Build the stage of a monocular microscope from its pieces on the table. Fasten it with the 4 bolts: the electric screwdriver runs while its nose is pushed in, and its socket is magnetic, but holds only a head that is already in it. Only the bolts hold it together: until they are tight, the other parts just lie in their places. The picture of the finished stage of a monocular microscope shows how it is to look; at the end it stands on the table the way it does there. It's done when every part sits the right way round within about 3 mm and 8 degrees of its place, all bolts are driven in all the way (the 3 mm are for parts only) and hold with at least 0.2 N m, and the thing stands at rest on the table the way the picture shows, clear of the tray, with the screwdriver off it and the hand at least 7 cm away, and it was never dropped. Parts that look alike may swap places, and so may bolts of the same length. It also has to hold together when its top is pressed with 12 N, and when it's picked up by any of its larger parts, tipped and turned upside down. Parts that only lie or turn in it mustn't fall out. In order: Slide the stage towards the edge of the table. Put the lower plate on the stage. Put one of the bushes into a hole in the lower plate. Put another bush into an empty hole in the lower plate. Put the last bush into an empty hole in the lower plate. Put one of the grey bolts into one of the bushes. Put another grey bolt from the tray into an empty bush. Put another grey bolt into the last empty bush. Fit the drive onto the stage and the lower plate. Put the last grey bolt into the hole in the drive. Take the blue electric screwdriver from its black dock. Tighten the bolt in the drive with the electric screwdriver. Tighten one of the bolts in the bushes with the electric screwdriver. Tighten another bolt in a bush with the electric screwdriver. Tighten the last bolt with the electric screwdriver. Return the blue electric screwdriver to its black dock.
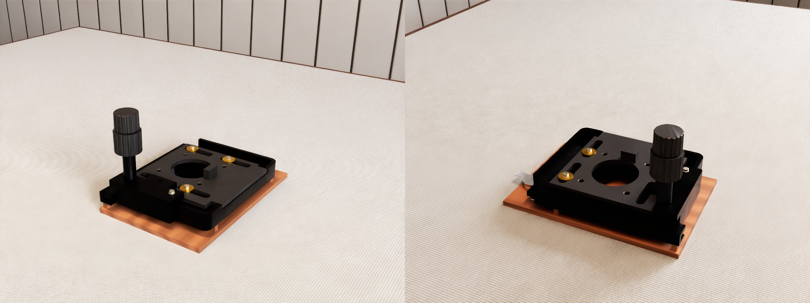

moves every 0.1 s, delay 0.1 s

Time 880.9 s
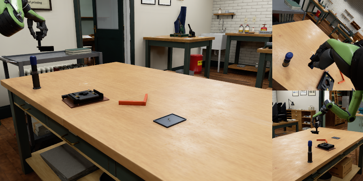C517 R374524570504600501564496577023t516529624i523566625m506568625r490543555e379505485

R534496503500519498500
R530498500501519499500
R528500498501518500500
R525502497501518500500
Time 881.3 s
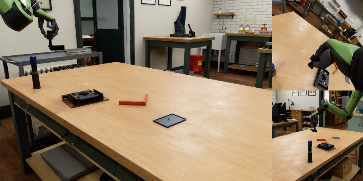C517 R387524570505600500583496556023t516529624i523566625m506568625r490543555e385500489

R523504496501519501500
R521507495502519501500
R520509493502518501500
R518511490501518501500
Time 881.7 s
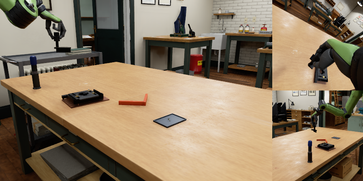C517 R396527568504600501595496531023t516529624i523566625m506568625r490543555e388498490

R516512489501518501500
R514513487501518501500
R513515486502518500500
R511517485502519500500
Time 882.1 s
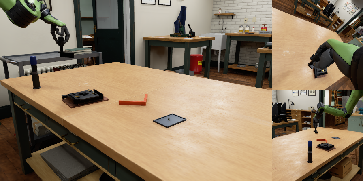C517 R402533563503600502600497505023t516529624i523566625m506568625r490543555e389498489

R510518483501519500500
R508520480500519500500
R507523478500518499500
R505525476500518499500
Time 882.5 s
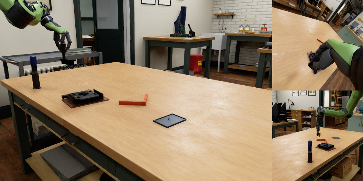C517 R406544554504600503596497474023t516529624i523566625m506568625r490543555e388499486

R504526474500519499500
R504528471499519498500
R503529468499518497500
R503531465499517497500
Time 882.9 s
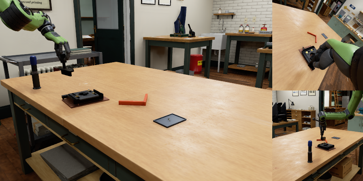C517 R408555542506600501587495451023t516529624i523566625m506568625r490544555e385502481

R504533463498517496500
R510533465497513496500
R517530470497509497500
R514523481
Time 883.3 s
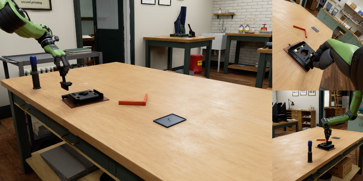C517 R412569528511599496575489435023t516529624i523566625m506568625r490543555e383503476

R506515492499502500500
R501508499
R500504501500500500500
hold
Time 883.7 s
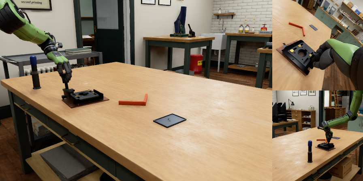C517 R414574526510599495574489434023t516529624i523566625m506568625r490543555e382503476

hold
R500499500
hold
hold
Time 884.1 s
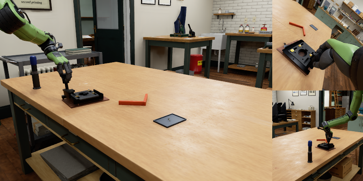C517 R414574526510599495574489434023t516529624i523566625m506568625r490544555e382503476

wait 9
Rt502520493i499490497m500490496
Rt502517494i499491497
Rt502516495i499492498m500491497
Rt501515496i498493498m500492497
Rt501514496m500493497
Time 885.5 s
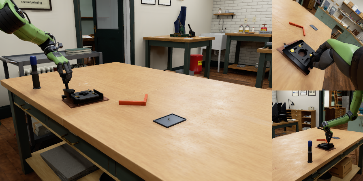C517 R414574526510599495574489434024t516528624i524566625m507568625r490543555e382503476

Rt501513496
Ri499494498
Rm500494498
hold
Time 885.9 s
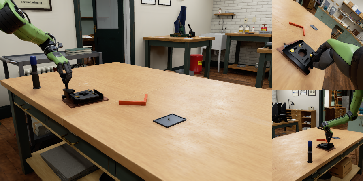C517 R414574526510599495574489434024t516528624i523566625m507568625r490543555e382503476

hold
hold
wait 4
Rt500512497i499494499
hold
